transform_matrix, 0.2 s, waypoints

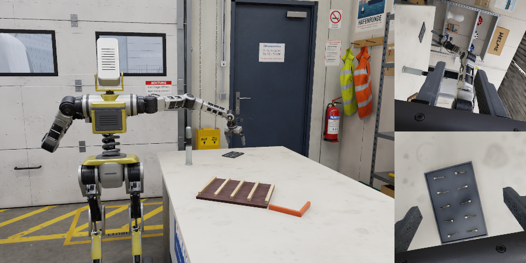R 217 -801 851, 25 -28 -93, -74 -67 0, 110. L 399 73 1044, 0 -100 0, 0 0 100, 40. Base. Camera -1803 -142 1301, 97 -19 -17, -19 -98 0
right matrix: 0.623 -0.741 0.251 0.217 -0.685 -0.672 -0.281 -0.801 0.377 0.003 -0.926 0.851; gripper: 0.110
left matrix: 1.000 0.001 -0.003 0.399 -0.003 0.000 -1.000 0.073 -0.001 1.000 0.000 1.044; gripper: 0.040
base: 0.000 0.000 0.000

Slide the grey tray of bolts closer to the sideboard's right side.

right matrix: 0.623 -0.741 0.251 0.222 -0.685 -0.672 -0.281 -0.796 0.377 0.003 -0.926 0.828
left matrix: 1.000 -0.002 -0.001 0.399 -0.001 0.000 -1.000 0.073 0.002 1.000 0.000 1.045
